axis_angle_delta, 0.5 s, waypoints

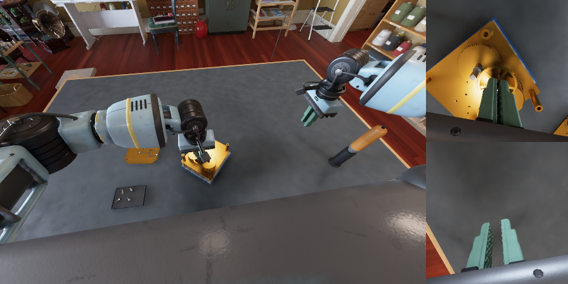R 491 -415 173, 0 0 -100, 100 -3 0, 14. L 449 -7 95, 1 -3 -100, 0 100 -3, 3. Camera 160 -11 592, 57 -9 -82, -15 -99 0

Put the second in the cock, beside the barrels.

right position: -0.1 0.0 0.0
left position: 0.0 0.2 -0.6; rotation: 0.48 0.68 0.55 0.7; gripper: 0.0
